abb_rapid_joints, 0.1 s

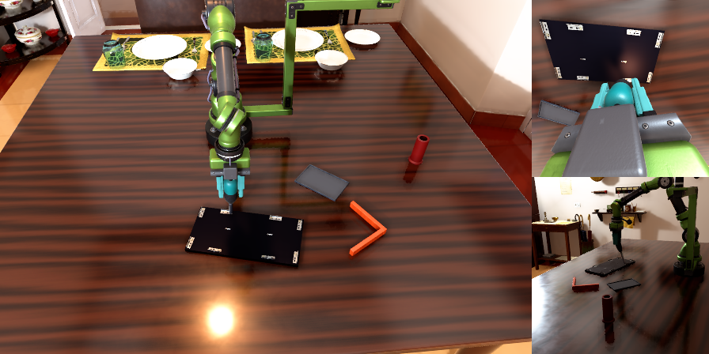R joints -4 21 -3 97 -21 69 -17, 436 7 156, 6 -4 -100, 1 -100 5, 40. Camera 1111 41 865, -71 6 -70, 9 100 0
MoveAbsJ [-4.4,21.1,-2.8,97.0,-20.6,69.1,-16.6], vmax, fine, tool0;
g_MoveTo 39.6;

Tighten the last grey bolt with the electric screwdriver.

MoveAbsJ [-7.3,21.2,-3.3,97.3,-24.0,68.8,-12.9], vmax, fine, tool0;
g_MoveTo 29.6;
